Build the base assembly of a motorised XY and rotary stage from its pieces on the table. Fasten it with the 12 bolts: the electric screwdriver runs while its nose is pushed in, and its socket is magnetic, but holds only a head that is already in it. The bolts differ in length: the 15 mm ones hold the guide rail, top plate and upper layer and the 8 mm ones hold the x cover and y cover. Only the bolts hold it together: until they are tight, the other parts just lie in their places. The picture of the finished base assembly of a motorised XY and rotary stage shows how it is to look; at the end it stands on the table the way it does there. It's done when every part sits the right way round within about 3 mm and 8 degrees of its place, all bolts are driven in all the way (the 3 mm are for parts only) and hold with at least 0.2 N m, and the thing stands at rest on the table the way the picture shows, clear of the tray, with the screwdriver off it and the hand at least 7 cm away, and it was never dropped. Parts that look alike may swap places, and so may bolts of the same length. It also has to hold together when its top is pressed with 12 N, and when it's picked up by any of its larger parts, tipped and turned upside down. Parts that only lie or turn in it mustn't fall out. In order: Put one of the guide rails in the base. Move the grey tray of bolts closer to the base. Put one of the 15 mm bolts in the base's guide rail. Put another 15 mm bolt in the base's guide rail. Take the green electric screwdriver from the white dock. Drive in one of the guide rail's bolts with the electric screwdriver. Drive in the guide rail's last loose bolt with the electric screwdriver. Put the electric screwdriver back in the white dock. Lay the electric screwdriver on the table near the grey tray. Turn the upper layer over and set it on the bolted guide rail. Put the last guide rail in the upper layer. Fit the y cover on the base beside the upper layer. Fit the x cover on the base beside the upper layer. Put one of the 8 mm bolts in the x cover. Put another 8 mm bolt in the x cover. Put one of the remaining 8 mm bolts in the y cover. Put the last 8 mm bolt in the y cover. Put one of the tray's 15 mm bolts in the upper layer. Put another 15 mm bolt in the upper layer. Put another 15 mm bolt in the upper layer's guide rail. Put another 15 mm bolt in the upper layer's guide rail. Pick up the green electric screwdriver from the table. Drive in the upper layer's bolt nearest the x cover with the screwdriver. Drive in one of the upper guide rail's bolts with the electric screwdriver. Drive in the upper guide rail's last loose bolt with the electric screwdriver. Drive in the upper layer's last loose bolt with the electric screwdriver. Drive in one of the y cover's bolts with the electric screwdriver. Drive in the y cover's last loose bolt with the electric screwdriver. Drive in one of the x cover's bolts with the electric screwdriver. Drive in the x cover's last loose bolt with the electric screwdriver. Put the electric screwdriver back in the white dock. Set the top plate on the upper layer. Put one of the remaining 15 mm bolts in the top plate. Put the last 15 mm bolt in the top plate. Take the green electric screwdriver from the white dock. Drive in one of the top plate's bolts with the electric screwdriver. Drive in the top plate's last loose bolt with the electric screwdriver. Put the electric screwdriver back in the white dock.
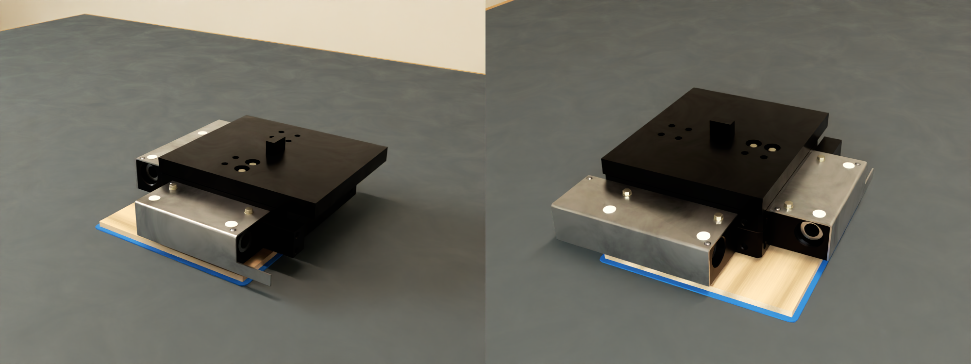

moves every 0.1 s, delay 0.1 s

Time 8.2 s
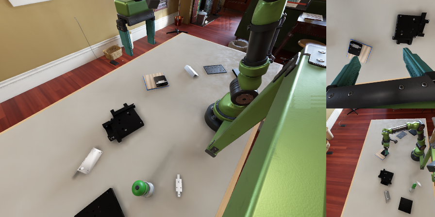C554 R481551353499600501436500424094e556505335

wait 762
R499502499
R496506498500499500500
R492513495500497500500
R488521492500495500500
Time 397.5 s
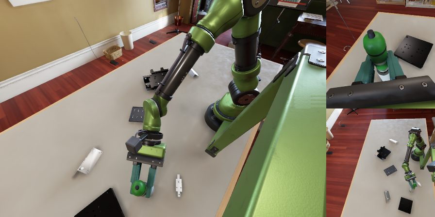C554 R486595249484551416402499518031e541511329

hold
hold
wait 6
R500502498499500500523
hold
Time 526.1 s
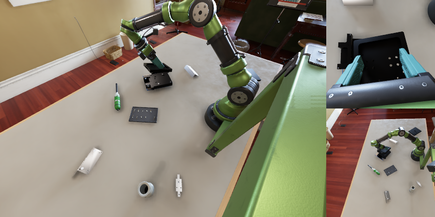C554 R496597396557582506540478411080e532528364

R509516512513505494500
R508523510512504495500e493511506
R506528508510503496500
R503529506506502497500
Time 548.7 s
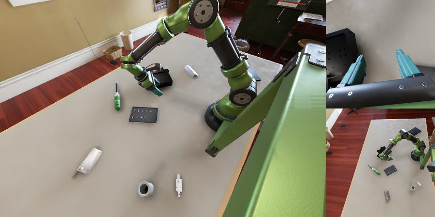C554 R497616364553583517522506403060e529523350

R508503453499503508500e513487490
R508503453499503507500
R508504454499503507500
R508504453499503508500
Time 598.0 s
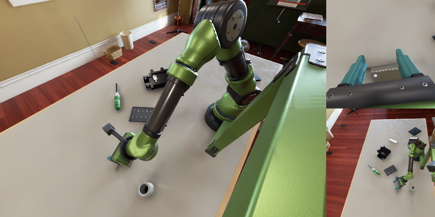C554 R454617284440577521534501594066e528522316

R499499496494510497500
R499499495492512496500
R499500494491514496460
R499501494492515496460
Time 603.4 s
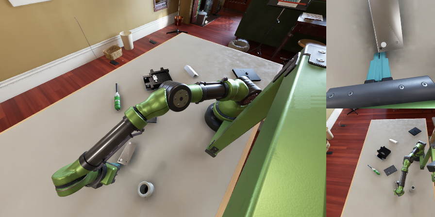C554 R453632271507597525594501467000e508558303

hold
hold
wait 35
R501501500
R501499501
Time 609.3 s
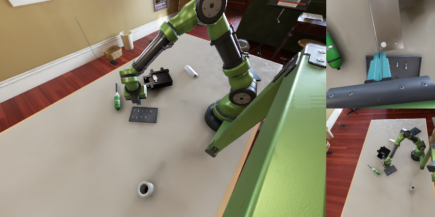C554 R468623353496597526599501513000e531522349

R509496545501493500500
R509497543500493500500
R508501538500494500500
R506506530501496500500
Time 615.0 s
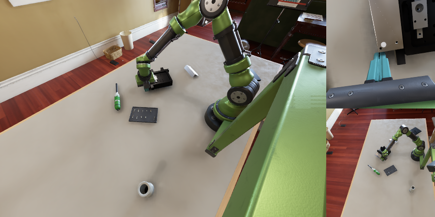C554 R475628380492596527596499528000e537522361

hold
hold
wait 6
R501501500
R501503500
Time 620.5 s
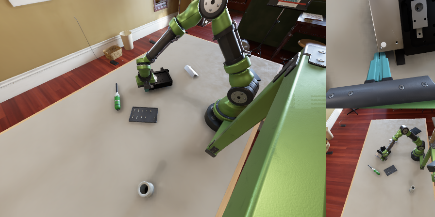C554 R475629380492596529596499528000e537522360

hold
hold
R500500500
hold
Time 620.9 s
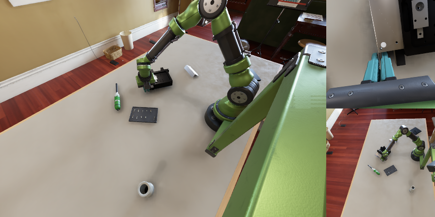C554 R475630380492596528596499528009e537522361

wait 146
R500498499
R500495499
R501491498
R502487496
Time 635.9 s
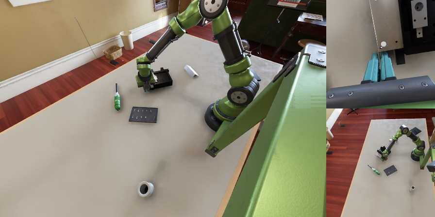C554 R475629380492596528596500528009e537522360

R502484495
R502482496500501500500
R504482498500504500500
R506484501499506501500
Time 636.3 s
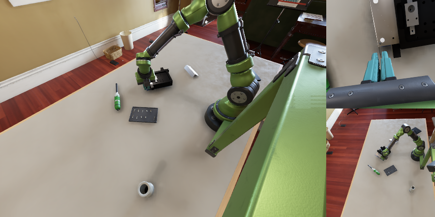C554 R476622378492596528596500528009e541518358

R510488504498510503500
R513491508498514504500
R515494510497516504500
R516496511497517504500
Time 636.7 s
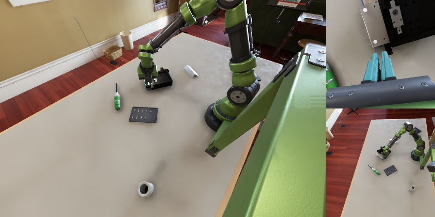C554 R480616380493596527599504513009e546514356

R516497511497518504500
R516498512497518504500
R517499512497518504500
R516499512498518503500
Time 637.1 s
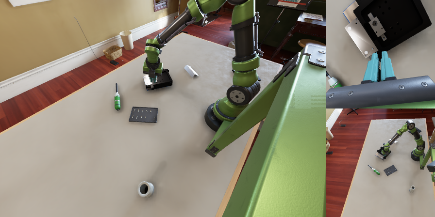C554 R487615385493597524598510486009e551512356

R516499512498518503500
R516499511497518504540
R516499512497518504540
R516500512497518503540
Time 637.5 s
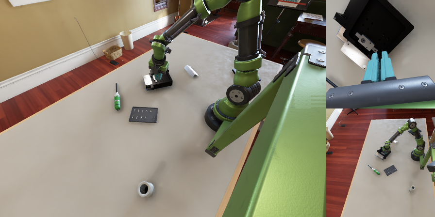C554 R495614390494597522590515459009e555510355

R517500512497518503540
R517500512498518503527
R516500512498518503500
R516500511497518502500
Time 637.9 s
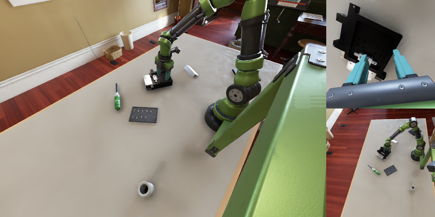C554 R502614396495598519574517435060e558509355

R517500511497517502500
R517501512498518503500
R516501512498518503500
R516501512498518502500
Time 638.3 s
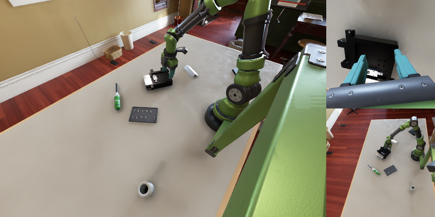C554 R509614401495599517552517416060e561509356

R516501512498518502500
R517501512498518502500
R517501512497518502500
R517502512497518502500
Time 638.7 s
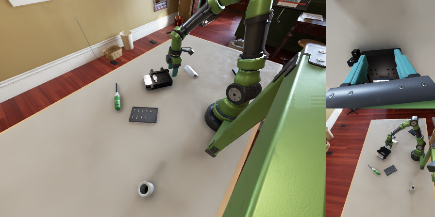C554 R517615406496599515527515405060e563509357

R516502512498518501500
R516502511498518501500
R517502511498518502500
R517502512498518502500
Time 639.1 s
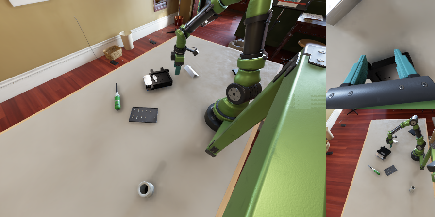C554 R524616411497599511499511401060e564509359

R516502512498518501500
R516502512498519501500
R516503511498518501500
R516503511498518501500
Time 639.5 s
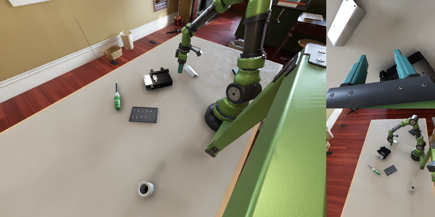C554 R532617417498600509467507406060e565510362

R516502512498518501500
R517503512498518500500
R517504511498518500500
R516504511498519500500
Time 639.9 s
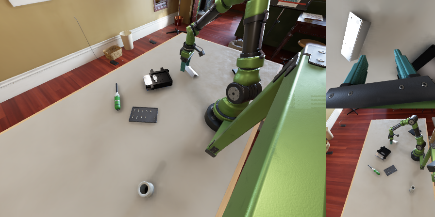C554 R539618422498600506445504416060e566511364

R517505512498519500500
R517505512499518501500
R517505512499518500500
R516506512498518500500
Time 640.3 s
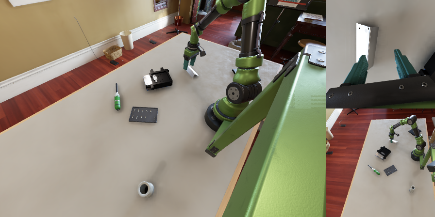C554 R546620427499600504424502435060e566513368

R514507510498516500500
R512508508499514500500
R508506506500510500500
R506504505500506500500
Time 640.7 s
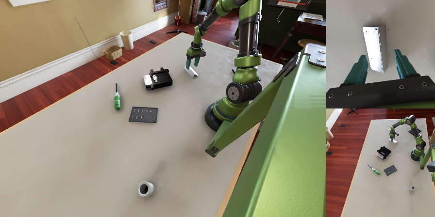C554 R552623431499600501410500456060e566516372

R503502503500503500500
hold
hold
hold
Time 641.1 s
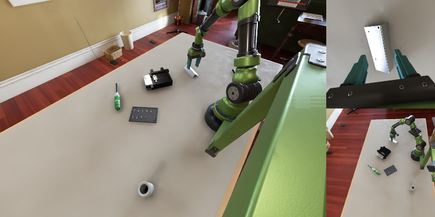C554 R554624433500600501408500462060e566517373

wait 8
R500501500
R500504500
R500508499
R500512499
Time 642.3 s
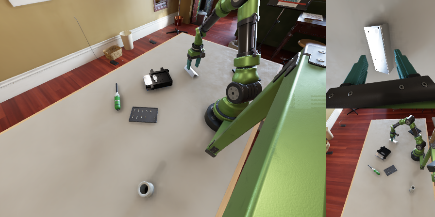C554 R554625433500600501408500461060e566517374

R499515500500501500500
R499515500
R500512499
R500508500
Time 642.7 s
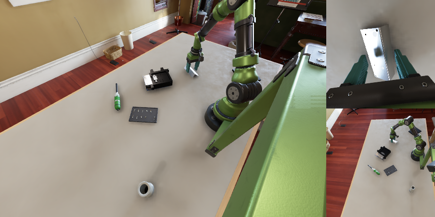C554 R554631432500600501407500462060e565520377

R500506500
R500504500
hold
R500501500
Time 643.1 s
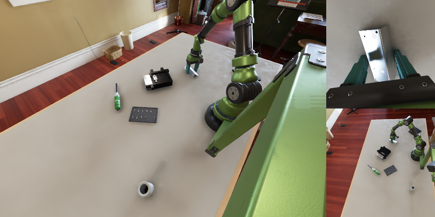C554 R554634432500600501407500462060e565521378

R500501500500500499497
hold
R500501500500500500500
hold
R501501500500500500497
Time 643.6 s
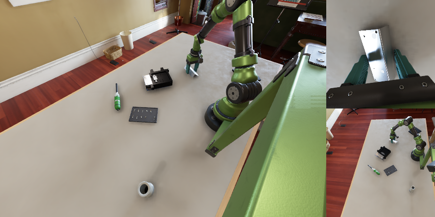C554 R554634432500600501407500462057e565521378

hold
R501501500500500499497
hold
R501501500500500500500
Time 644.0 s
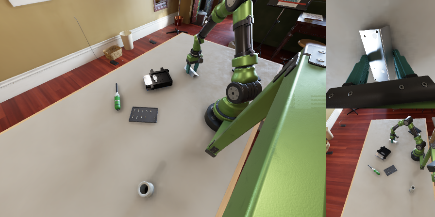C554 R554634432500600501407500462054e565521378

hold
hold
hold
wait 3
R501501500500502500500
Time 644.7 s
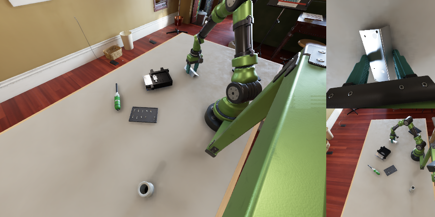C554 R554634432500600501407500462053e565521378

R501501500500504500500
R500501500500508500500
R500501500500512500500
R500501500500516500500
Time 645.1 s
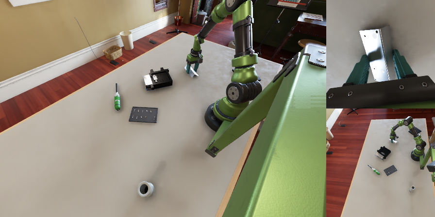C554 R554634432500600500405500468053e564521378

R500501499500518500500
R499501500500518500500
R499501500500518500500
R499501501501518500500
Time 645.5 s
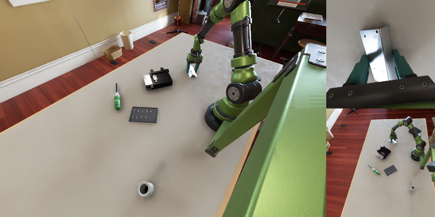C554 R554634432500600500400500493053e562521378

R500501500500518500500
R500501500500519500500
R500501500500519500500
R500501500500518500500
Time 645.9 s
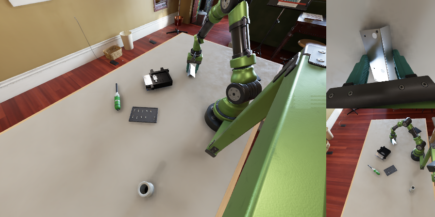C554 R554634432500600500402500521053e560522377

R500501500501518500500
R499501500501518500500
R499501500500518500500
R499501500500518500500
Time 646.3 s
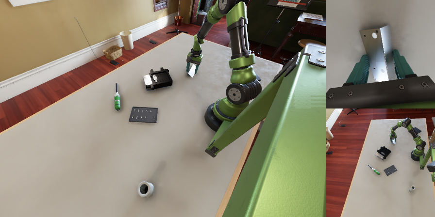C554 R554634432500600501413500550053e557522376

R500501500500518500500
R499501500500518501500
R500501501500518500500
R499501500500519500500
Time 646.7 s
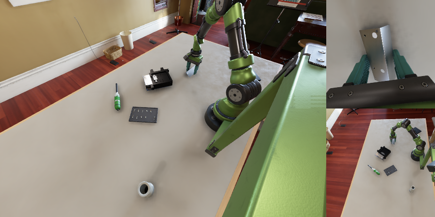C554 R554634432500600500428500569053e555522376

R499501500501518500500
R500501500501518500500
R499501500500518500500
R499501499500518500500
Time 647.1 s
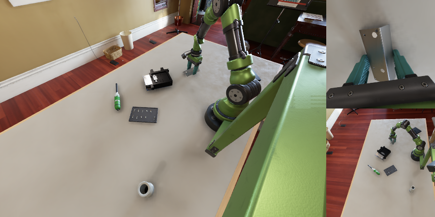C554 R554634432500600501452500588053e552523375

R499501500500518500500
R500501501500519500500e498501500
R500501501501518500500
R501501501501518500500
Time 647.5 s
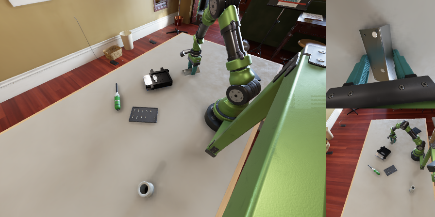C554 R553634432500600500475500597053e550524375

R500501500500518500500
R498501500500518500500
R500501500500518500500
R501501500501518500500
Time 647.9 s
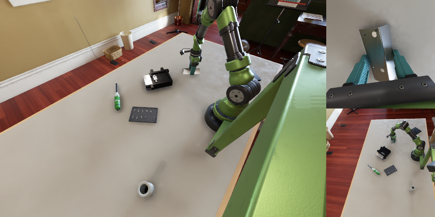C554 R554634432500600500502500600053e548524375

R501501500500518500500
R499501500500517500500
R499501500501514500500
R500501500500510500500
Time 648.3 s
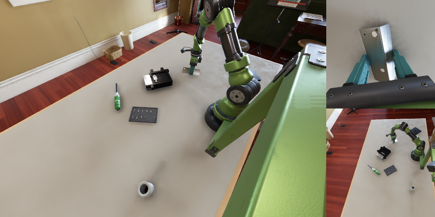C554 R554634432500600500529500596053e546525374

R499501501500506500500
hold
hold
R500501500
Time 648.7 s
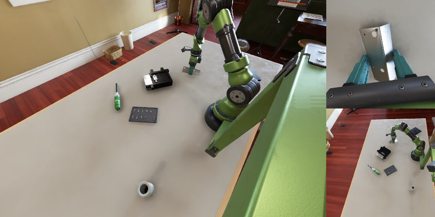C554 R554634432500600500539500592053e545526374

hold
R500501500500500500507
hold
hold
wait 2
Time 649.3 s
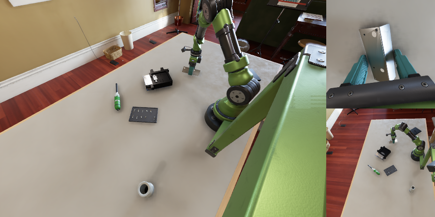C554 R554634432500600500539500592060e545526374

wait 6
R500500500
R500499500
R500495500
R500490500
R500487500
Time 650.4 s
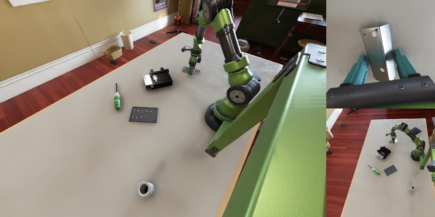C554 R554632432500600500539500592060e545525373

R500485500
R500485500
R500486501
R500490500
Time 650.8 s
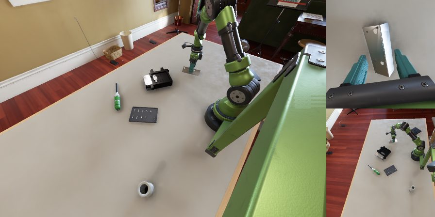C554 R554627432500600500539500592060e546522370

R500494500
hold
hold
hold
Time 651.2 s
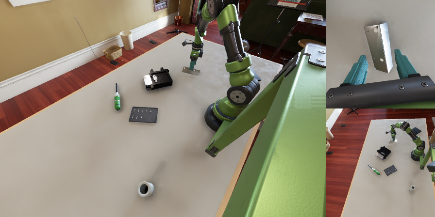C554 R554624432500600500539500592060e546521369

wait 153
R501497498
R502494494500500501500
R503489490499501502500
R505482487497501504500
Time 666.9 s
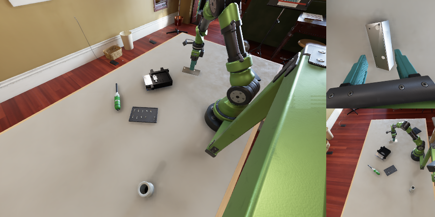C554 R555621430498600500539501592060e548519367

R508480484494502507460
R510481484492503510460
R511485486491504512460
R510490490490505514500
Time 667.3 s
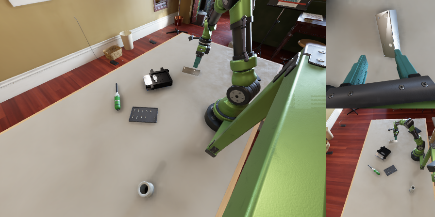C554 R558613424487599491541514590060e554515364

R509495493489504514500
R509498495489504514460
R509500496489504514472
R510502497489504513500
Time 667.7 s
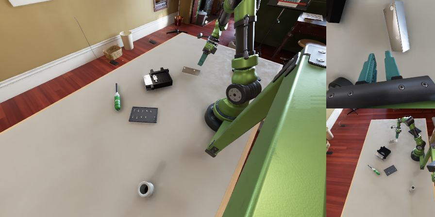C554 R562611421465591477542537583020e561516371

R510503497488504513500
R510504497488504513500
R510505498488503513500
R510507499488503512500
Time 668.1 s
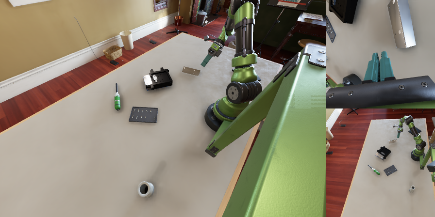C554 R567613419447577464537559572007e569523381

R510512500488503512500
R510517502489503512500
R509521504490503510500
R507524505492502508500
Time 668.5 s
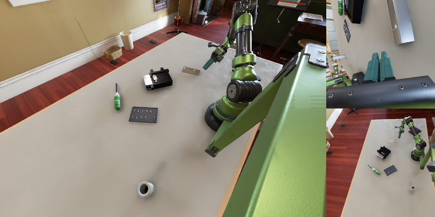C554 R571619420433558455527577558007e579534392

R505522504494501505500
R503517504497500503500
R501510502499500501500
R500504501
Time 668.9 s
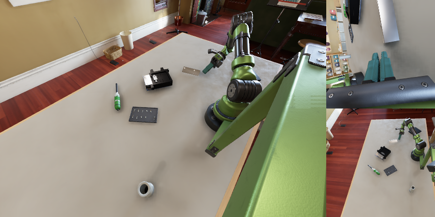C554 R573627422428550451522583552007e586547399

hold
hold
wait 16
R499501500
R498503501
